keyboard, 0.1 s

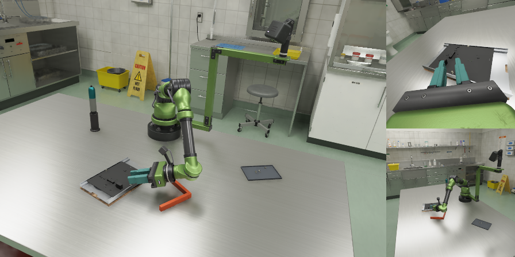R -173 646 877, -96 26 8, 8 0 100, 24. Camera 703, 3 44 90, 100 -7 0

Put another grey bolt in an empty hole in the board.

-
